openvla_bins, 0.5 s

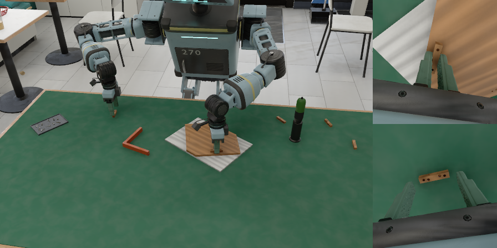R -346 -74 1761, 5 81 59, 7 -59 80, 68. L 123 102 1497, 5 81 58, -4 -58 82, 10. Base. Camera 1752, -4 -81 -59

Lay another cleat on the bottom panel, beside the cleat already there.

127 138 135 127 127 130 157 128 126 126 128 128 128 55 128 128 128
